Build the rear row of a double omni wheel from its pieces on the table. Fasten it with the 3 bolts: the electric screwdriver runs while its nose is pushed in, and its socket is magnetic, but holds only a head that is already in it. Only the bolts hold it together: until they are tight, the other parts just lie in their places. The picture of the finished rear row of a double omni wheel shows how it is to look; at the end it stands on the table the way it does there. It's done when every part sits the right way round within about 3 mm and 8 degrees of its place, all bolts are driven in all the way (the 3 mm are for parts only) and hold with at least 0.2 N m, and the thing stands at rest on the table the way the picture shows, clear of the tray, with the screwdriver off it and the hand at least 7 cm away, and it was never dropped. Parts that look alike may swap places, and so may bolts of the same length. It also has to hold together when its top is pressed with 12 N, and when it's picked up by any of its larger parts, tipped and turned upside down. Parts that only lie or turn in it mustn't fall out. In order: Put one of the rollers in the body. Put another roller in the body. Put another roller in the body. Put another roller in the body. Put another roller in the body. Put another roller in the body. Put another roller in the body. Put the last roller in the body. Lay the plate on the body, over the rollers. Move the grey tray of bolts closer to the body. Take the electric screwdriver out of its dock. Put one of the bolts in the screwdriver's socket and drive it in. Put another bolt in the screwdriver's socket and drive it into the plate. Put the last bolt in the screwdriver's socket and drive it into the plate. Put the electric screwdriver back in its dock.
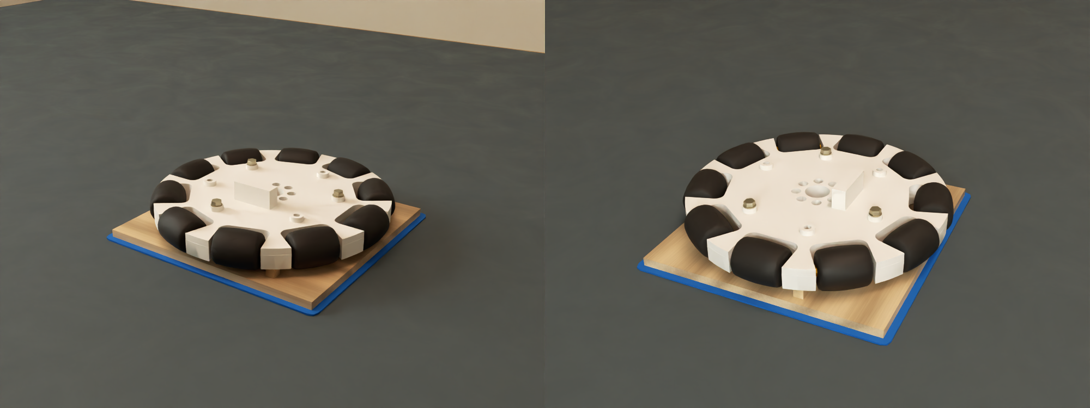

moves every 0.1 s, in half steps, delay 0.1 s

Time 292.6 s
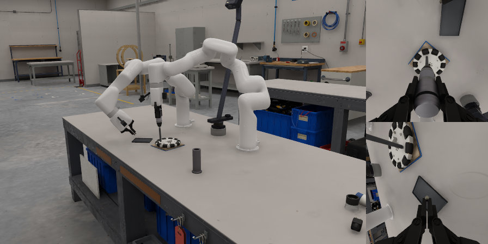C514 R421631721566575508431565468002e445537784 L462599701504600501515498599034e563522723

R502506500479472487500 L502510500
R506508502479472487500 L502500500
R506506500479472487500 L498484502
R506506500477472487500 L498456502
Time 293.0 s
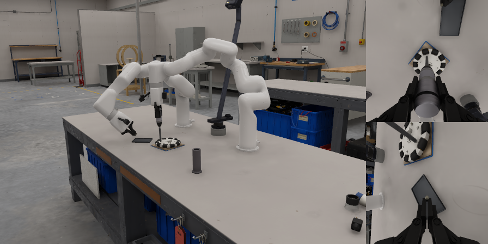C514 R422632721571570511446563444002e442542784 L462599701503600501515498599034e563522723

R508508502477472485500 L494426502
R506508502477474485500 L482422499506500508500e505486482
R506506502475474485500 L474442503511500517500
R508506500475474487500 L469472510517500523500
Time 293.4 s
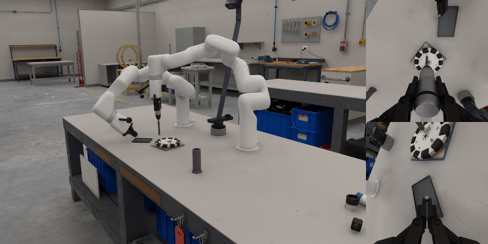C514 R423633721575564514466556425002e438547783 L460587701501600502515497599034e564520720

R508506502477476487500 L469498514520500527500
R510506503477476485500 L471518518522500529500
R508508502475478485500 L471520518522500533500
R508506502477480487500 L475526519520500531500e519488487
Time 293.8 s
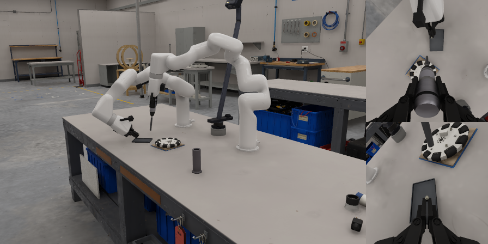C514 R425635721579559517487543411002e436552783 L453585705482597517517486598034e569516716

R506506502481484489500 L477528519518500527500
R506502500488490491500 L481526515511500517500
L488524507
L494516506
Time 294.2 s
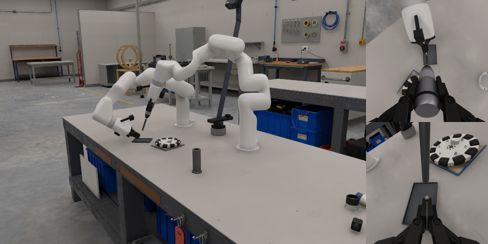C514 R426636722581555519502530405002e434556783 L448590708465589529520477595034e571514713

hold
hold
hold
hold
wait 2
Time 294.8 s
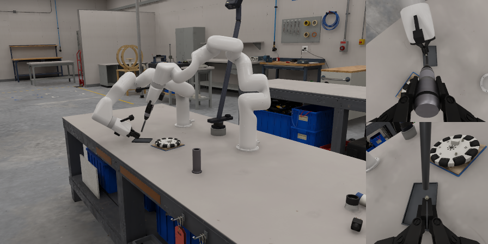C514 R426636722582555519502530405002e434556783 L448593709465589529520477595034e570514714

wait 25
R500496500
R502492498500500498500
R504490498
R506490500500502496500
R506490498500502496500
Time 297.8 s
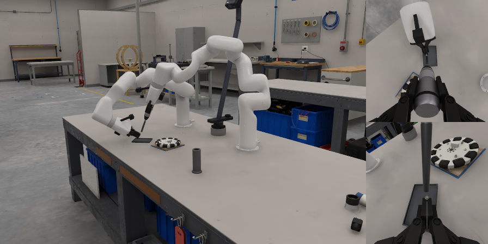C514 R427634722582554519502530405002e434556783 L448593709465589529520477595034e570514714

R502490498502502496500
R504492496
R502496500
R502496498
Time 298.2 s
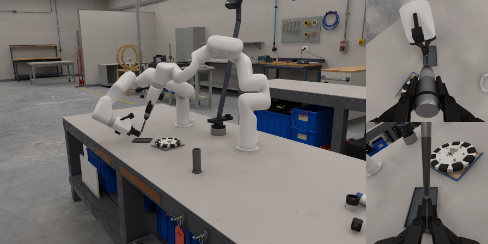C514 R427632721584552518501531405002e434556783 L448593709465589529520477595034e570514714

R502494498
hold
R500500500
L500500500
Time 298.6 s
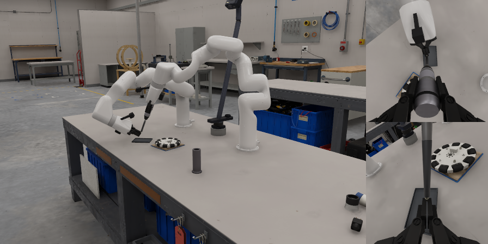C514 R428632721583552518501531405002e434555783 L448592709464589529520477595034e570514714

hold
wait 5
R502498500
R504496500
R506498500
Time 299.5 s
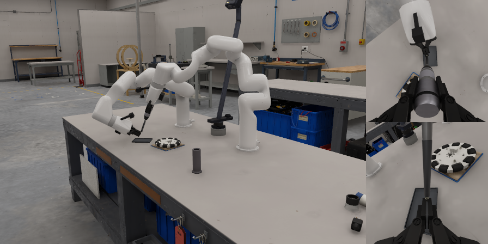C514 R428632721584552518501531405002e434555784 L448593709465589529520477595034e570514714

R506498500
R508500500
R504498500500498506500
R500496498499494518500
